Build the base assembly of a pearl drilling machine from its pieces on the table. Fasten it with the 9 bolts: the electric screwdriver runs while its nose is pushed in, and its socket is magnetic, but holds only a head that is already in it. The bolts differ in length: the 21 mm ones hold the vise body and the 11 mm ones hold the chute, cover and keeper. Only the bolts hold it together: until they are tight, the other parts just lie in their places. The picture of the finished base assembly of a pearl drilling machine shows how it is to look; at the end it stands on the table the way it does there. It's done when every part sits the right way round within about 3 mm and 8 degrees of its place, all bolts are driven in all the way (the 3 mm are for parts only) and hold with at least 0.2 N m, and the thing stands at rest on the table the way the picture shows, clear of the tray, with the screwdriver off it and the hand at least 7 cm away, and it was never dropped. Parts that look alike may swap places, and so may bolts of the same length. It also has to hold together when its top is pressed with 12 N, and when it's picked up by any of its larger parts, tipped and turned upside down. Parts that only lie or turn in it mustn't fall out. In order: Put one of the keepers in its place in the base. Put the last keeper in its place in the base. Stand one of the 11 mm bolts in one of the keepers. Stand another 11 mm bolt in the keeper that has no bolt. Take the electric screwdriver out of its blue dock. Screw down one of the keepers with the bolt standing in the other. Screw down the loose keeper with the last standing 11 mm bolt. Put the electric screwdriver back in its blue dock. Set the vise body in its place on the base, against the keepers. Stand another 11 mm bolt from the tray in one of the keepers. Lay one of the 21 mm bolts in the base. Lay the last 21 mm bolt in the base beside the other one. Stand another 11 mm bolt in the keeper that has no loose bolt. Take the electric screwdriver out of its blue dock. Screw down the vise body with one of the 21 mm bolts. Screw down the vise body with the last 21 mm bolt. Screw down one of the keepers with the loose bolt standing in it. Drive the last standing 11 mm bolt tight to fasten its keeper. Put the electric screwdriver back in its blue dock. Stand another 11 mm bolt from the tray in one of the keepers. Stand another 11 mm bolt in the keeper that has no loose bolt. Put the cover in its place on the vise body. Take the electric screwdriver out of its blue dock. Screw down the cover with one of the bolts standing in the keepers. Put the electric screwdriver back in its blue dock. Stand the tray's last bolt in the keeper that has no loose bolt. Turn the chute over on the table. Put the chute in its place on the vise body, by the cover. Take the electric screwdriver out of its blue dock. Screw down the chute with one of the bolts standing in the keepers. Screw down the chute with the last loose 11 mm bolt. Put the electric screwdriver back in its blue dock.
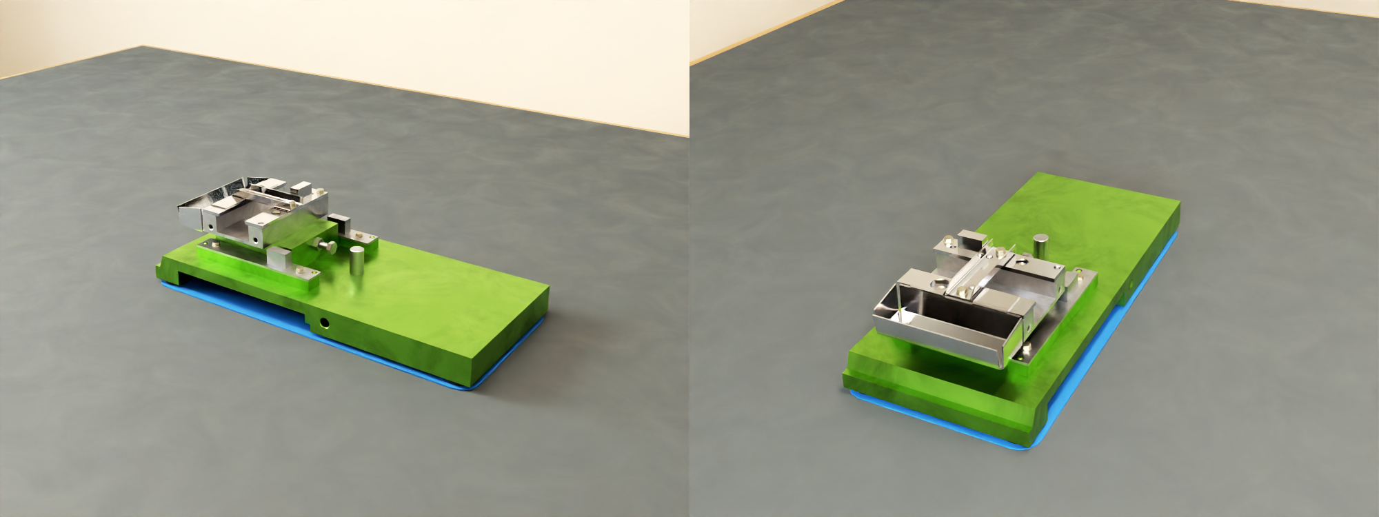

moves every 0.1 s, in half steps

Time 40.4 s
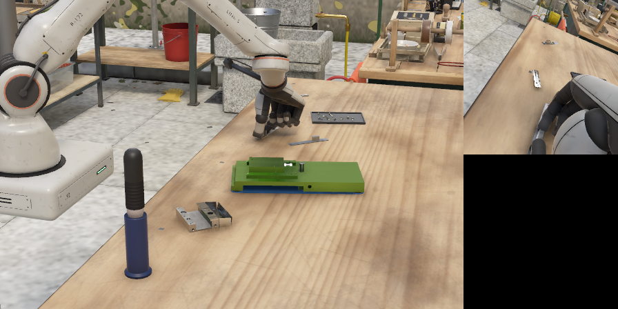C519 R526663735482598509546500589004t525547654i526582656m509562602r486557591l470556582e450540665

Rm500500495r500500496l501501496
Rt500507498m500500495r500500496l501501496
Ri501494498m500500496r500500496
Rm500500496r499501496l500501497
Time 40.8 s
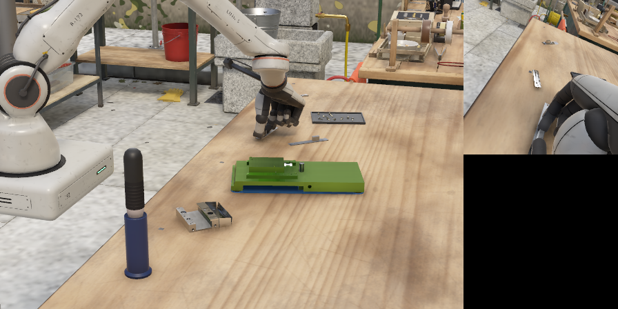C519 R526663735482598509546500589003t524548654i526582656m509562596r487557586l470557578e450540665

Rt501507498i501493497m500500496r499501496l500501497
Rm500500496r500501496l500501497
Rm500501496r500501496l500501497
Rl500501497
